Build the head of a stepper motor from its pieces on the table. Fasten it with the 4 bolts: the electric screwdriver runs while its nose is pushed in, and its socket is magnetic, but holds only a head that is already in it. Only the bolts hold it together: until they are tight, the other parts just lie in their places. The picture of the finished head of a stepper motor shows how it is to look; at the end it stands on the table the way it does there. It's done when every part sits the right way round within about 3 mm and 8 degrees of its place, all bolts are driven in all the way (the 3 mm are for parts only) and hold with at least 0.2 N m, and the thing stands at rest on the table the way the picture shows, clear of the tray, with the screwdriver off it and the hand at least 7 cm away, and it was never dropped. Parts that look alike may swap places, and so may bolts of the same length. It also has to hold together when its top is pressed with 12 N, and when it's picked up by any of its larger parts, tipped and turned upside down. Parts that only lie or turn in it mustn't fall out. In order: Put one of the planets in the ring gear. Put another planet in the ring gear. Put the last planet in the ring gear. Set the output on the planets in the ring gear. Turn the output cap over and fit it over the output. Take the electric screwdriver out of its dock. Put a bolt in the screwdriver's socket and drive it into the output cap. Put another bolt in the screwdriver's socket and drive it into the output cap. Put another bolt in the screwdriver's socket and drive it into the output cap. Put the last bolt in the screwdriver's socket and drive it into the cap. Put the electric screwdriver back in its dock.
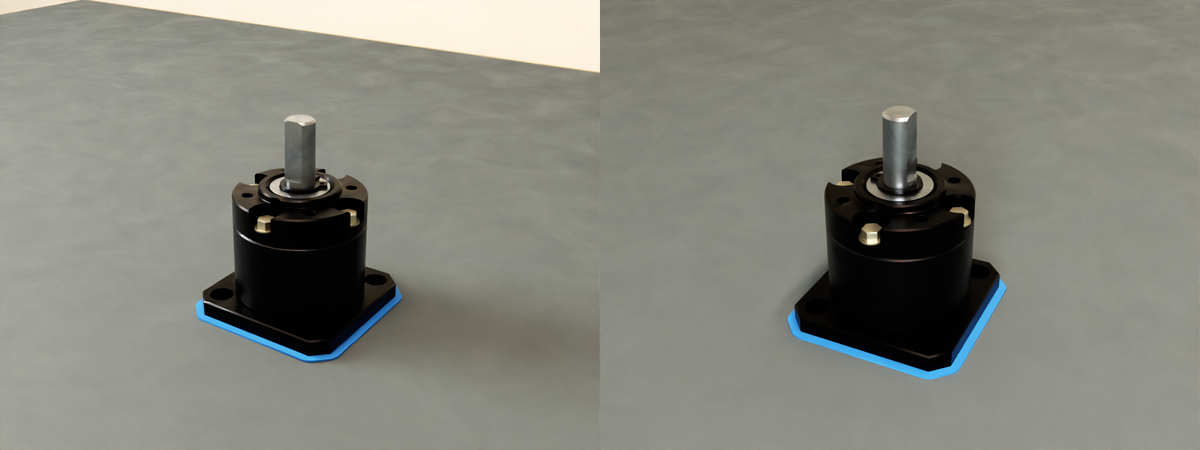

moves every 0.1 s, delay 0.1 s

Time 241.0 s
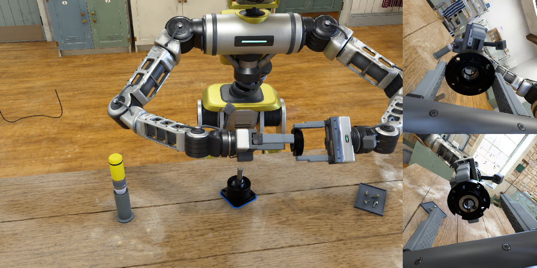C535 R550633429600501504503429430088e442639477 L554634430400501495496429571069e648630494

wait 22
R502500501500500499500
R505501501
R509501501501500499500
R512501501501499499500
R512500501
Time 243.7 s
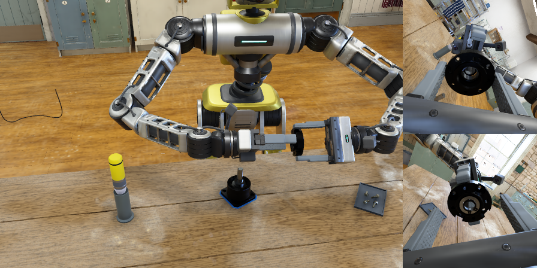C535 R552633430600500504503429429088e444640476 L554634430400501495496429571069e648630494

R510500500
R506500500
hold
hold
R499500500500500500460
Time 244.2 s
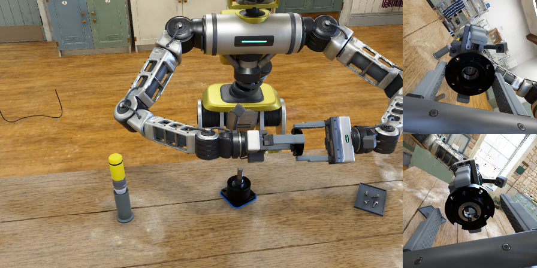C535 R556633430600499505503430429088e447640475 L554634430400501495496429571069e648630494

R499500500500500500460
R500500500500500500460
R500500500500501500490
R500500500500500500490
R500500500500500500490
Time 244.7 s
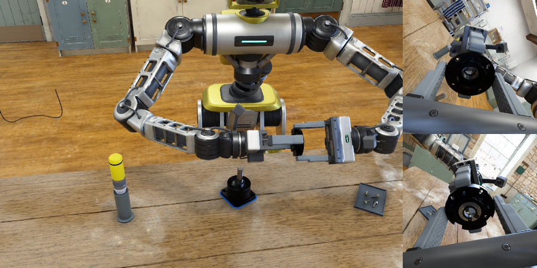C535 R556633430600499505503429429068e447640475 L554634430400501495496429571069e648630494

R500500500
hold
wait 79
L500500500500500500520
hold
hold
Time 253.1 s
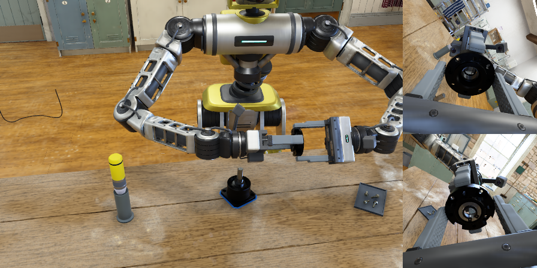C535 R556633430600499505503430429068e447641475 L554634430400501495496429571085e648630494

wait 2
L501500501
L503500501
R499500500 L507500500
R498500500 L511501500500500499500
R495501501499500501500 L516503501501500496500
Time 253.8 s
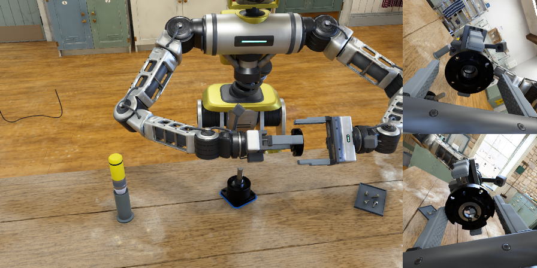C535 R556633430600499505503429429068e447640475 L556634431400501495496429571089e648630495

R492502502498500503500 L522507502501500493460
R489504504497500508500 L526512501501500489460
R487507506495499513500 L529518501502500484460
R486509508493498518500 L532523502502500479464
R486512510492498522500 L535527503502500475500
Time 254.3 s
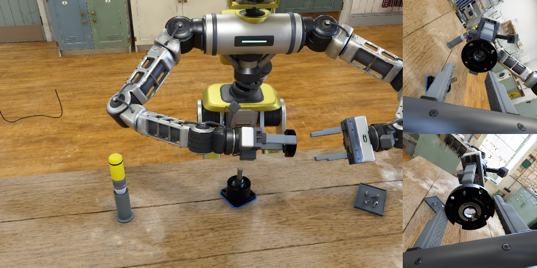C535 R551636432599511505511427433068e441635475 L568639431402518495484430569045e653624499

R485514511491498525500 L536529504503500473500
R483515512490497526500 L536529504503500472500
R483515513490495527500e494461492 L536530504503499472500
R484514512491494527500 L535531504502499473500
R484514511492494526500 L535532504502499473500
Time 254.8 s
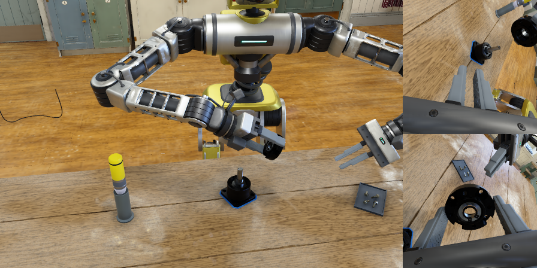C535 R544642437587550504543428445068e434616472 L585652433419558497455440566012e657614502

R483515511493494526500 L534532503503499472500e500490497
R483515511493493526500 L534532503502498472500
R483515510494492527500 L534532503502498473500
R483515510495491527500 L534532503502499474500
R483514510496491526500 L533530502501499474500
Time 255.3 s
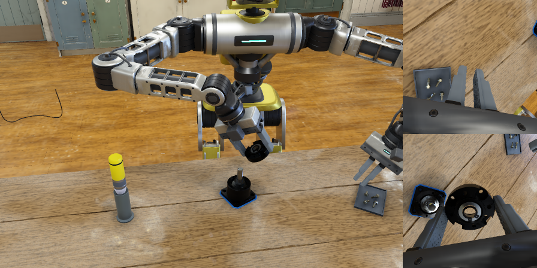C535 R534651443548588502582456464068e439602466 L605671435461592498427471562012e658611500

R484514510496492524500 L529528502501499477500
R486515509497493522500e524486489 L522527502501499482500
R488517507498494518500 L516524501501499488500
R491520505499495513500 L510519501500499493500
R495522503499497508500 L505513500500500496500
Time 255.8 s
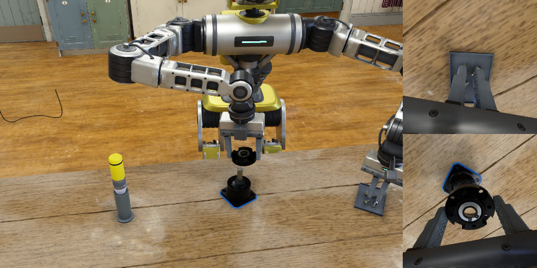C535 R526660448507600500597493478068e451595460 L619686436497600500420497560012e655613497

R498522502500499504500 L501508500
R499519501 L500504500
R499515500 L500502500
R500511500
R501506499
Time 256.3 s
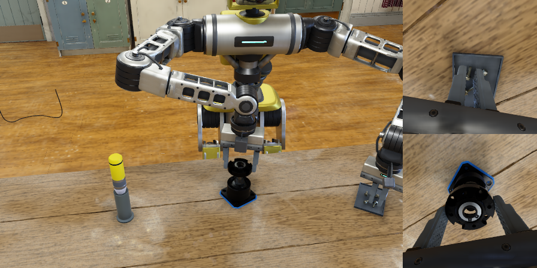C535 R524671449499600500598500481068e455599458 L620690436500600500420500560012e654614496

R501503500
hold
hold
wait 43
R500500500
R500501500
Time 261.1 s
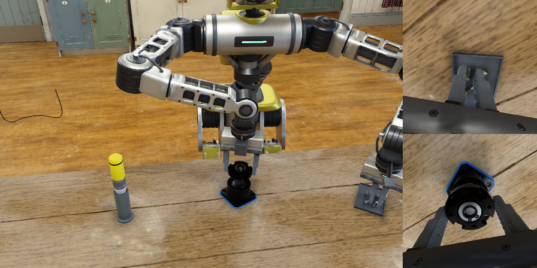C535 R524673449500600499598500481068e455600458 L620690436500600500420500560012e654614496

R500503500
R500505500
R500505499
R500505500
R500505500
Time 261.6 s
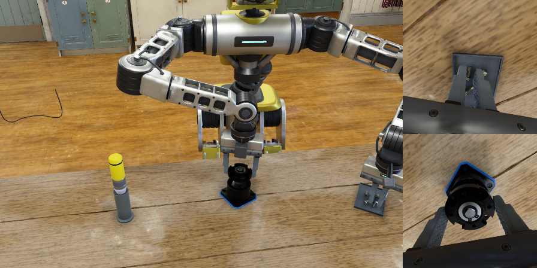C535 R524675449500600500598500481068e455602458 L620690436500600500420500560012e654614496

R500505500
R500505500
R500505500
R499505500
R499505500
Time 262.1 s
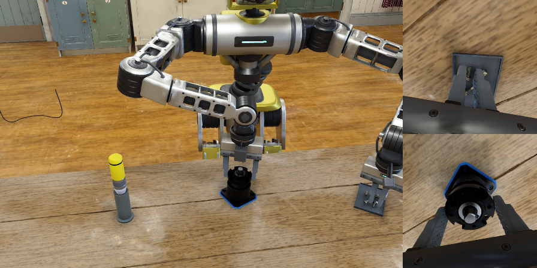C535 R524678449500600500598500481068e456603458 L620690436500600500420500560012e654614496

R499505500
R500505500
R500505501
R500505501
R500505501
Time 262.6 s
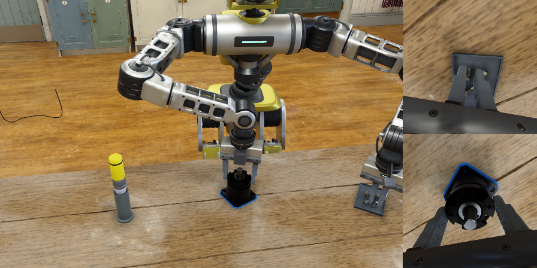C535 R524681449500600499598500481068e456605458 L620690436500600500420500560012e654614496

R500505500
R500504500
R500503500
hold
hold
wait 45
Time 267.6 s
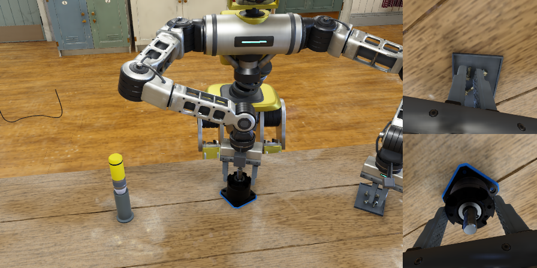C535 R524682449500600499598500481068e456606458 L620690436500600500420500560012e654614496

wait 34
R500502500500500500516 L500502500500500500497e500497499
L500507500500500500507
L500510500
L500510500
R500498500 L500507500
R500495500
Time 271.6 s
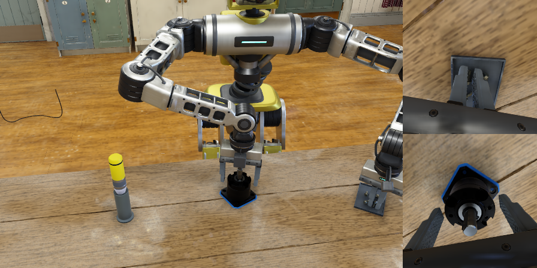C535 R524683449500600499598500481084e456606458 L620694436500600500420500560009e654615495

R500490500 L500500500499500500491
R500485500
R499479500500502500500
R495474499500505500500
R488471496500510500500
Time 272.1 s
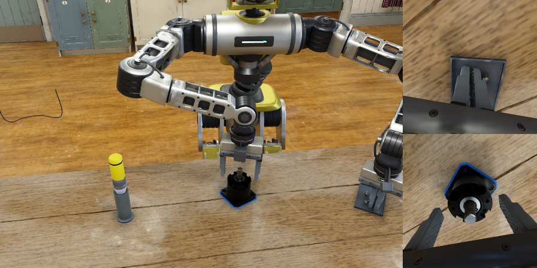C535 R524676449500600499598500480084e455603458 L620694436500600500420500560004e654615495

R479471494500518500500e480481509
R470471492500526500474
R462473491501532500500
R458475489501536500500 L500501500
R457474488500538500500
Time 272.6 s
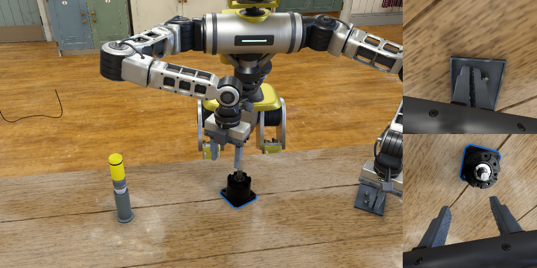C535 R511661445500600499583500445059e443594464 L620694436500600500420500560004e654615495

R456474488500539501500
R455475489501540501500
R455478489500540500500
R454480488500539500500e479493525
R453482487501539501500
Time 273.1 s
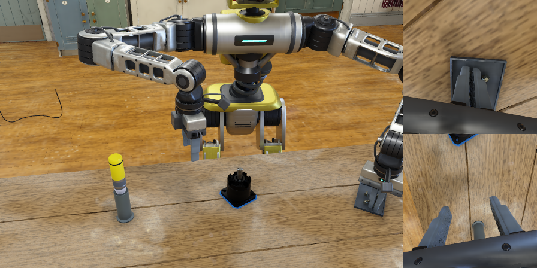C535 R487647439500600500525500403058e427590478 L620694436500600500420500560004e654615495

R452484487500539501500
R451486487500539501500
R450487487500539500500
R452490487500537500500
R456494488500534501500
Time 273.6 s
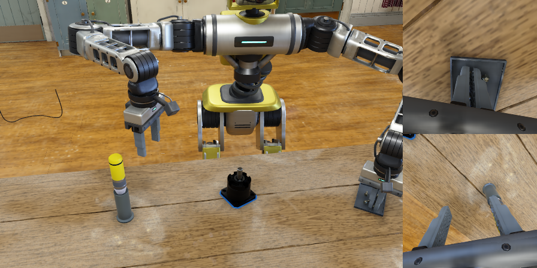C535 R461639432500600501454501411058e418590489 L620694436500600500420500560004e654615495

R464498490500529501500
R473501493500522501500
R482504495500514501500
R491505497500507500500e499498502
R497505499
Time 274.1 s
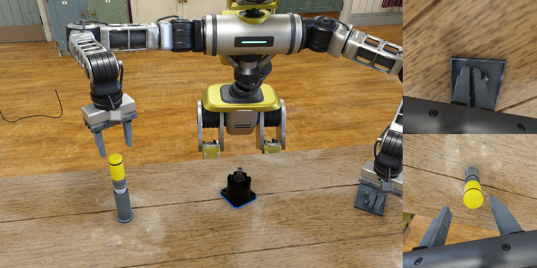C535 R444638428500600501418501442058e416591493 L620694436500600500420500560004e654615495

hold
hold
hold
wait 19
R500501500
R500506500 L500498500
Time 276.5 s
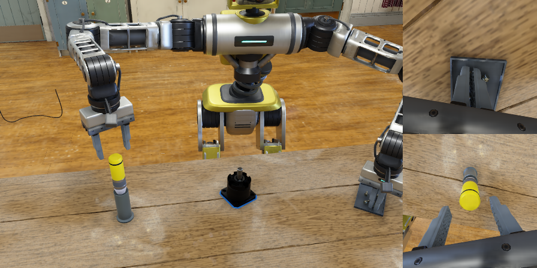C535 R443639428500600501417501444058e415590493 L620694436500600500420500560004e654615495

R500514500 L500495500
R500523500 L500490500
R501529500 L499486500501498500500
R501532499 L494483501502496502500
R500531499500500500490 L487481501504492505500
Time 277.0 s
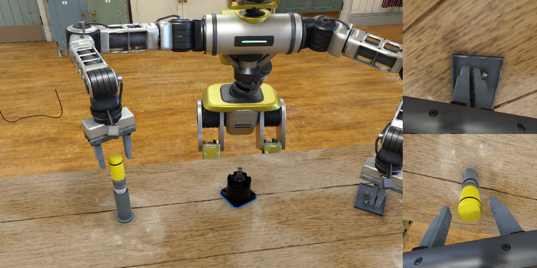C535 R443648428500600501417501444058e415593493 L620691436500600500419500559004e654614495

R500524500 L479480501507487509500
R500517500 L471482502510482512500
R500510500499500500500 L464485502513477514500
R500506500499500500460 L459487502516474515500
R500502500500500500460 L456487503519473515500
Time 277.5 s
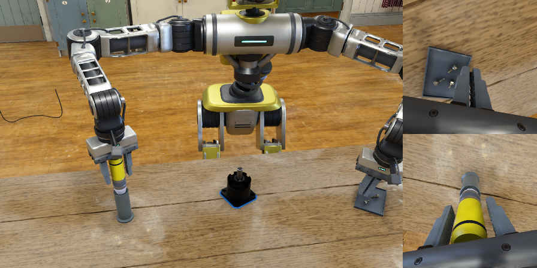C535 R443660427500600501417501444048e415596492 L607681437481597512408478533004e652613492

R500501500500500500490 L455487502521473514500
R500501500500500500490 L454488501523475513500
R500501500500500500490 L454490501525476512500
L455492501526477511500
L456493501528478510500
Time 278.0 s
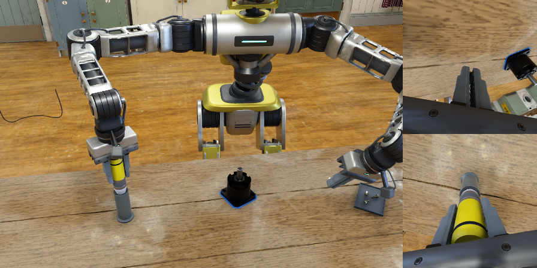C535 R443660427500600500417500444035e415596492 L583674438448579531415454474004e644618484

L455495501529480510500
L455497501530483509500e476516486
L456497501532485508500
L457497501532487507500
L459498502528489506500
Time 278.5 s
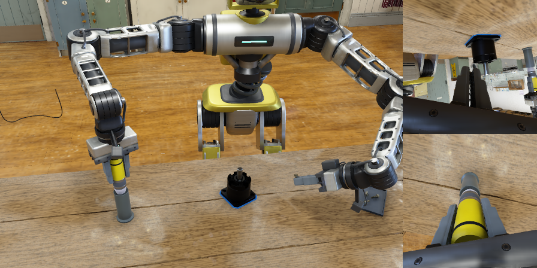C535 R443660427500600501417500444035e415597492 L559671438423546544439471426004e632627476

L463499503524492504500
L471500503518495503500
L478501503511497502500
L487501503505498501500
L493501503
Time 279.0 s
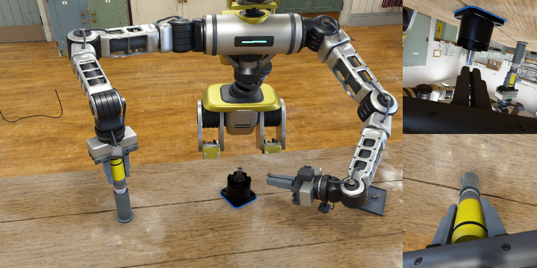C535 R443660427500600501417500444035e415597492 L542671440415522548451500413004e620635473

L498501502
hold
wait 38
R500500500
R500498500
R500493500
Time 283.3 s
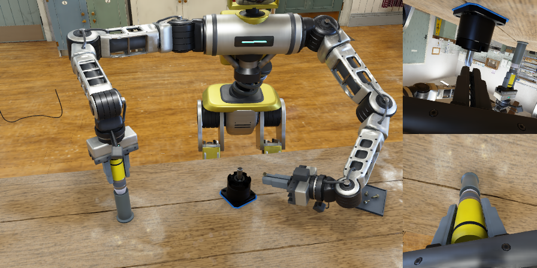C535 R443660427500600501417500444035e415597492 L540671440414521547452500412004e620635474

R500487500
R500478500
R500472500
R500467500e501488501
R500464500 L500500500
